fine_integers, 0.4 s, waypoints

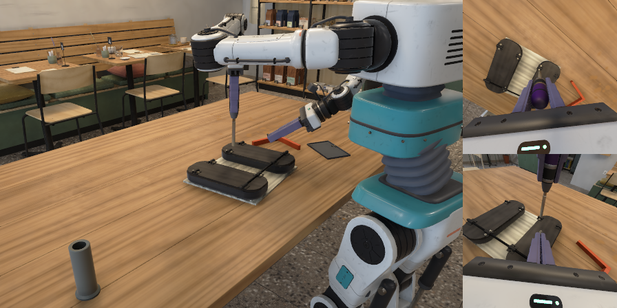R 438 106 103, 54 64 -55, 76 -65 0, 2. L 521 205 205, 0 1 -100, 87 -50 0, 32. Base. Camera -483 880 565, 76 -51 -40, -55 -83 0
43756,10592,10342,-22336,-10290,-12100,167,52053,20505,20472,-27120,-15744,-128,3198,0,0,0

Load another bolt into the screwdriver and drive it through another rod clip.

43813,11981,6132,-19914,-11434,-12381,48,52045,20484,20565,-27115,-15741,-132,0,-3,1,3
